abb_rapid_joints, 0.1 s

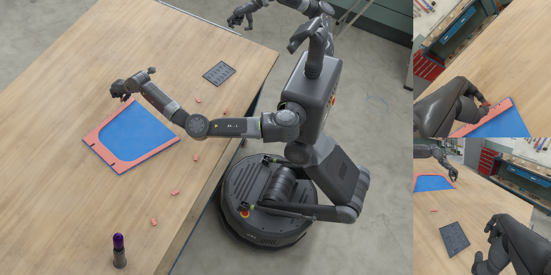R joints 64 76 -34 115 98 -72 22, 450 -280 193, -12 33 -94, 94 35 0, 28, tips 16 17 107, 16 77 107, 6 43 74, -10 41 66, -21 39 59. L joints 83 24 -56 46 57 -60 5, 752 247 48, 0 0 -100, -98 18 0, 0, tips 16 -38 124, 17 -55 125, 7 -45 63, -10 -43 56, -22 -42 51. Torso joints 181. Base. Camera 12 1375 1631, 17 -57 -80, -89 -43 12
T_ROB_R: MoveAbsJ [64.2,76.0,-34.1,115.2,98.3,-71.6,22.2], vmax, fine, tool0;
T_ROB_R: g_MoveTo 28.4;
T_ROB_R: Set_thumb [16.3,16.7,106.7];
T_ROB_R: Set_index [16.1,77.0,107.5];
T_ROB_R: Set_middle [6.0,43.3,73.9];
T_ROB_R: Set_ring [-9.7,40.6,65.7];
T_ROB_R: Set_little [-21.4,38.9,59.4];
T_ROB_L: MoveAbsJ [82.9,24.1,-56.2,45.6,56.9,-60.4,5.3], vmax, fine, tool0;
T_ROB_L: g_MoveTo 0.0;
T_ROB_L: Set_thumb [15.6,-37.9,123.9];
T_ROB_L: Set_index [16.6,-55.4,125.2];
T_ROB_L: Set_middle [6.6,-45.2,62.6];
T_ROB_L: Set_ring [-10.1,-42.8,55.7];
T_ROB_L: Set_little [-21.9,-41.6,50.9];
Set_torso [181.1];
Set_base [0.0,0.0,0.0];

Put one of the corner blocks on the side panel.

T_ROB_R: Set_thumb [16.4,16.8,106.6];
T_ROB_R: Set_index [16.2,77.8,107.6];
T_ROB_R: Set_middle [6.0,43.1,73.7];
T_ROB_R: Set_ring [-9.7,40.3,65.9];
T_ROB_R: Set_little [-20.9,39.3,59.5];
T_ROB_L: MoveAbsJ [82.7,24.1,-56.3,46.0,56.4,-60.4,6.1], vmax, fine, tool0;
T_ROB_L: Set_thumb [16.8,-48.2,120.2];
T_ROB_L: Set_index [18.1,-45.1,122.0];
T_ROB_L: Set_middle [6.5,-44.9,63.2];
T_ROB_L: Set_ring [-10.6,-42.4,56.0];
T_ROB_L: Set_little [-21.5,-41.4,51.5];
Set_base [0.0,0.1,0.0];
